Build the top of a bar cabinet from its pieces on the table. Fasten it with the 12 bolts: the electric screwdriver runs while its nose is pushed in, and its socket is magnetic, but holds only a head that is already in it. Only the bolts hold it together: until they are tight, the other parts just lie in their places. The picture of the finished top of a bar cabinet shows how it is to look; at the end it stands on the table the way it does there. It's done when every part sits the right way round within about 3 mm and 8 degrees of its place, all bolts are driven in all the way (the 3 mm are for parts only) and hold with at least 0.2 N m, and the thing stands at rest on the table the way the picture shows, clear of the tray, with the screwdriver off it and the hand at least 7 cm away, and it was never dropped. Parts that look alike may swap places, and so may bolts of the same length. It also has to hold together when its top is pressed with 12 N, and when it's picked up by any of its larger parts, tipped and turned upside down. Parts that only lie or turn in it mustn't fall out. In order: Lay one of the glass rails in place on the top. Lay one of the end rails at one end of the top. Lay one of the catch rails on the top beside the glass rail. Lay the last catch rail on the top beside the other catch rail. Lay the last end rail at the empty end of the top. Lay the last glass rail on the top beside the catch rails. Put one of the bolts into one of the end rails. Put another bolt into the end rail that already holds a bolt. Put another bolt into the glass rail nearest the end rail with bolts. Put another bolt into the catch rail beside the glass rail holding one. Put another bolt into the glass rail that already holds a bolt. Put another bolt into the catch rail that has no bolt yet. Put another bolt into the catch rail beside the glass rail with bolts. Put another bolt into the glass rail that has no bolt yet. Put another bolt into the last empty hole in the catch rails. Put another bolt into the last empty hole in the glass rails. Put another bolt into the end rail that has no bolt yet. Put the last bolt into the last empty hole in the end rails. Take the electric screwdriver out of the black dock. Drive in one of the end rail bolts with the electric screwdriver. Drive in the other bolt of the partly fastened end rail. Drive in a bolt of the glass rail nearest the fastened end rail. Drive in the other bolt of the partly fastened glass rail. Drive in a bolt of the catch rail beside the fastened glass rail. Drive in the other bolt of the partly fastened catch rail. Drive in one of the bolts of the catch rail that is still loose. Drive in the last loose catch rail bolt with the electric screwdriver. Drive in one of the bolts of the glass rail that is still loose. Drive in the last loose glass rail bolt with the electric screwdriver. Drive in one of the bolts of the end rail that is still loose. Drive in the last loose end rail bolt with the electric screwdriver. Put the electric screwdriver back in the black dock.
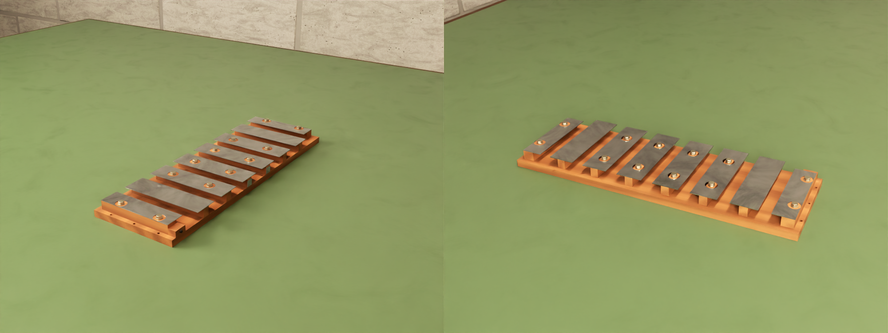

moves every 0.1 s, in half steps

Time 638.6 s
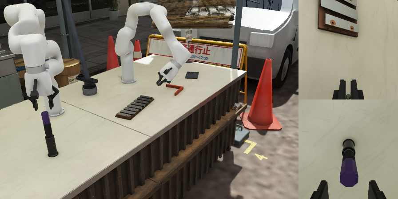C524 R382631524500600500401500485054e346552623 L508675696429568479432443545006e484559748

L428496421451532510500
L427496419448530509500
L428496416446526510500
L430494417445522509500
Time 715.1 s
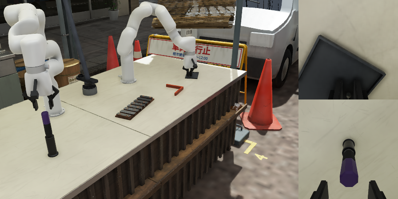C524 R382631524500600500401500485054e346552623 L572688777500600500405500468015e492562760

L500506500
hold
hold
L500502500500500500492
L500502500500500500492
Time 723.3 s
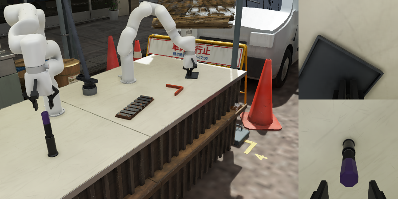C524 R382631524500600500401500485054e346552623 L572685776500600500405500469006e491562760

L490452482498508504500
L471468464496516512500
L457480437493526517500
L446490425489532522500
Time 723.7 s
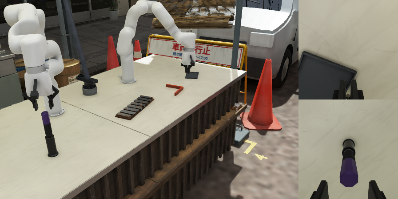C524 R382631524500600500401500485054e346552623 L565679767491599496402490483006e484558759

L437498412487534526500
L439496411484534526500
L439496411483534524500
L439496411480534524500
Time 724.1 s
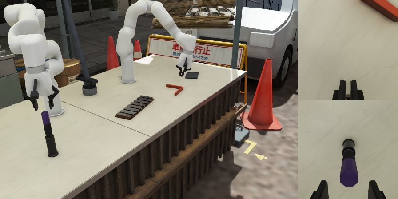C524 R382631524500600500401500485054e346552623 L551678748472595490404473510006e482557757

L436496408480534524500
L438494407479530522500
L438494407476528521500
L440494413475526520500
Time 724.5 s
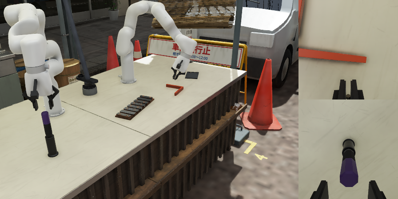C524 R382631524500600500401500485054e346552623 L538677729454587483415462536006e483558755

L438496409472526519500
L441498414472524519500
L438500414469522519500
L438498414470518516500
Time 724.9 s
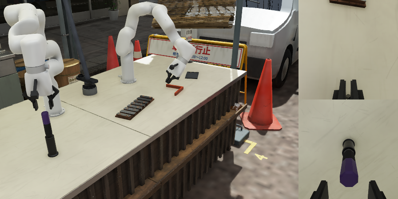C524 R382631524500600500401500485054e346552623 L524676710440576476428462558006e485559752

L439496411469516514500
L439496411467514516500
L440494410467512516500
L439494408466510514500
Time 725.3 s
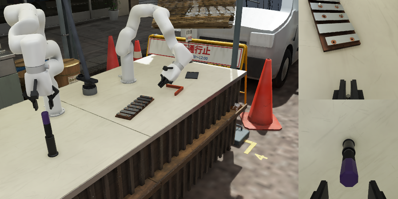C524 R382631524500600500401500485054e346552623 L511675690429562467440470574006e489561749

L440492406466506514500
L438494407466502514500
L442496409465500512500
L441498407464498511500
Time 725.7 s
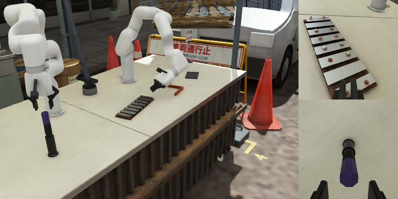C524 R382631524500600500401500485054e346552623 L498674670422544455444484582006e493565745

L443498410465494509500
L448500417470492509500
L457512437476494507500
L469520456482494505500
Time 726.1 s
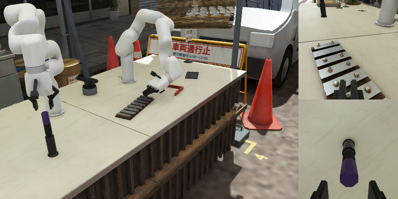C524 R382631524500600500401500485054e346552623 L487675654421529445442498582006e498570741

L485524479
L495522493
L503514501499498498500
L501506502
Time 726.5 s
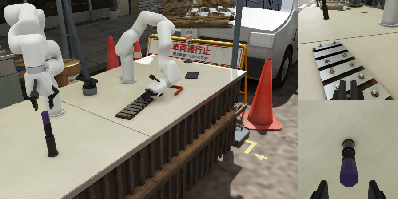C524 R382631524500600500401500485054e346552623 L486678653423527443441500581006e502574739

hold
hold
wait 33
L500502500
L500504500
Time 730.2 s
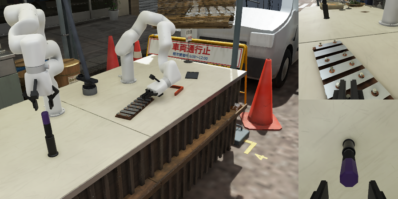C524 R382631524500600500401500485054e346552623 L486679653423528443441500580006e502574739

L500504500
hold
L500502500
L500504500
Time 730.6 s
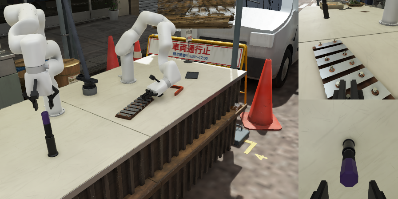C524 R382631524500600500401500485054e346552623 L486680653423528443441500580006e502574739

hold
L501502502
L501502502
hold
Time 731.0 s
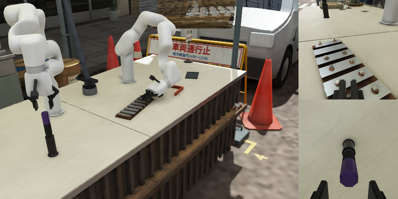C524 R382631524500600500401500485054e346552623 L486680653423528443441500580006e502575739

L500502500
L500502500
L500502500
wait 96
L500502500
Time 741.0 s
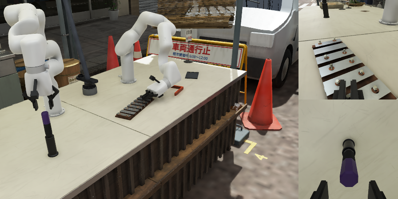C524 R382631524500600500401500485054e346552623 L486680653423528443441500580006e503575739

L500506500
L501508502500500500514
L501506502500500500507
hold
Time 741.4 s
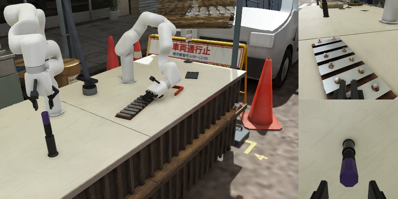C524 R382631524500600500401500485054e346552623 L486682653423528443441500581009e503576738

hold
L500490500
L502468503503500501500
L511456512507500500500
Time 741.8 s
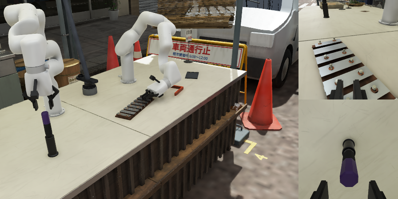C524 R382631524500600500401500485054e346552623 L486679654423528443441499580013e502574739

L523470533514498500500
L535488554524496500500
L547498572532496500505
L551500581535494498500
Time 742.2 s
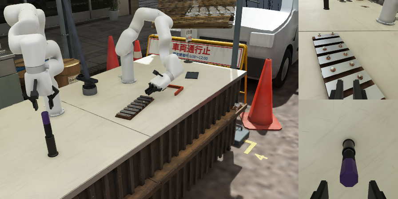C524 R382631524500600500401500485054e346552623 L493675664424537447439487578013e495567744

L555504591538492498500
L553502587539490500500
L553504587540488499505
L559504588539484497497
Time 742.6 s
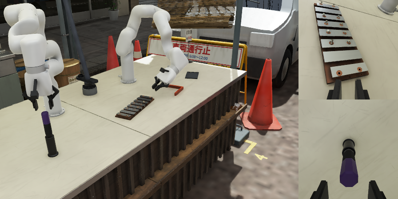C524 R382631524500600500401500485054e346552623 L505675683429553453432466565018e490562749

L559506586539482497500
L561506589539480497500
L560502587537478497500
L561502589537476497500
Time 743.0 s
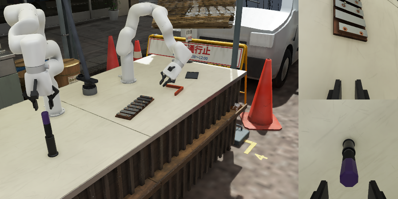C524 R382631524500600500401500485054e346552623 L518676702437566459423452542018e486559753

L561502589537474494500
L561504589537472494500
L559502586535470495500
L556502585534470496500
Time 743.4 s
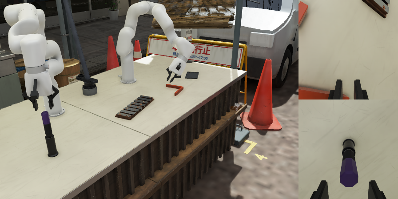C524 R382631524500600500401500485054e346552623 L531677721447578467415448511016e484558755

L558502591534466493500
L554504589532464493500
L559502588530462491500
L559504586530462491500
